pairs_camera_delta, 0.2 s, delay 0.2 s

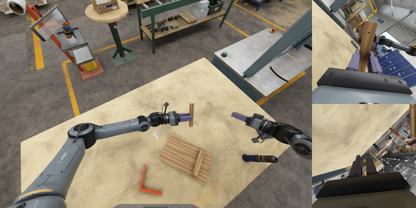R 479 65 629, -52 -35 78, -82 -4 -57, 17. L 200 77 628, 100 -8 -1, 2 34 -94, 28. Base. Head 0 64. Camera 783, 0 -44 -90

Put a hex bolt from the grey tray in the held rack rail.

R: position x=+91 y=+10 z=+42 rotation rx=-12.1 ry=+15.4 rz=+19.8 | L: position x=+2 y=-3 z=+42 rotation rx=-17.8 ry=-4.9 rz=+1.4 grip=-28 | base forward=+0 left=+0 turn_left=+0.0 | head pan=+0.1 tilt=+0.0
